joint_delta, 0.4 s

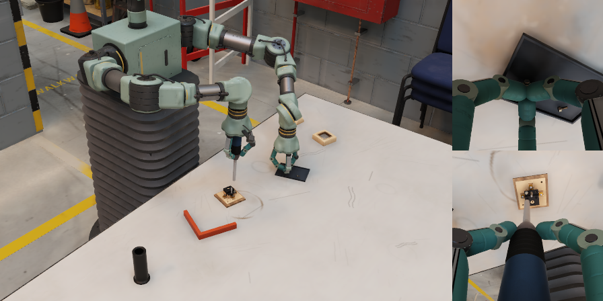R joints 102 21 -103 88 -104 98 -1, 524 -73 200, -6 4 -100, -82 -57 2, 24, tips 0 -21 145, 17 9 144, -18 10 145. L joints 85 29 -110 80 -112 74 107, 570 174 12, 5 -5 -100, 25 97 -3, 0, tips 0 6 133, 7 -5 133, -7 -5 133. Torso joints 339. Base. Camera 1404 -1256 1204, -51 65 -56, 78 62 2

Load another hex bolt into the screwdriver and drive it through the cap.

R501500500500500501500485t499520490i479488486m523484485 L514505501511503512498500t500495497i495504495m506504496 B500500500
